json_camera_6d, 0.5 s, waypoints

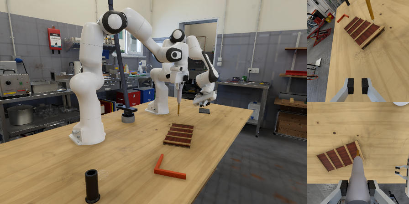R 177 -100 1202, -2 97 24, 59 -18 79, 35. L 369 25 1346, -40 70 -59, -59 30 75, 14. Camera 464, 2 -97 -23
{"right": {"position": [0.177, -0.100, 1.202], "rotation": [-0.809, -0.153, 0.568, 0.588, -0.181, 0.788], "gripper": 0.035}, "left": {"position": [0.369, 0.025, 1.346], "rotation": [-0.705, -0.644, -0.296, -0.588, 0.299, 0.751], "gripper": 0.014}}

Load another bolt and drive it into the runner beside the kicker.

{"right": {"position": [0.164, -0.067, 1.217], "rotation": [-0.809, -0.157, 0.566, 0.587, -0.180, 0.789], "gripper": 0.025}, "left": {"position": [0.419, 0.018, 1.459], "rotation": [-0.962, -0.260, 0.084, 0.012, 0.266, 0.964], "gripper": 0.011}}
